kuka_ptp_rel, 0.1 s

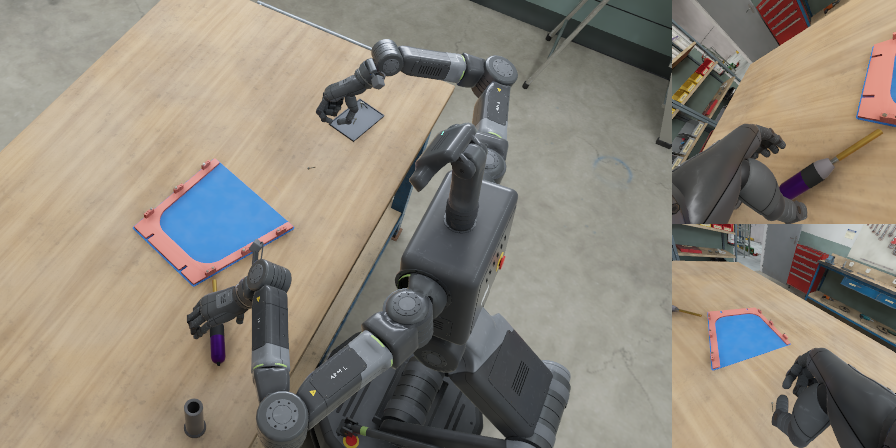R joints 99 79 -77 115 103 -61 20, 453 -272 193, -13 32 -94, 93 36 0, 2, tips 18 34 106, 18 59 108, 6 43 74, -10 40 66, -21 39 59. L joints 84 71 -76 132 49 -95 91, 441 320 93, 0 0 -100, -83 -55 0, 80, tips 15 1 124, 21 -94 125, 4 -94 125, -12 -95 122, -27 -96 107. Torso joints 189. Base. Camera 1 1030 1631, 17 -57 -80, -89 -44 12

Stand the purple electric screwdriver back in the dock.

L: PTP_REL {A1 -0.81, A2 0.13, A3 -0.42, A4 -0.06, A5 -0.93, A6 0.71, A7 0.31}
L: GRIP(71.4)
L: SET_thumb({thumb_x 0.0, thumb_y 1.1, thumb_z 0.0})
L: SET_index({index_x 0.0, index_y -1.2, index_z 0.0})
L: SET_middle({middle_x 0.0, middle_y -2.2, middle_z -0.5})
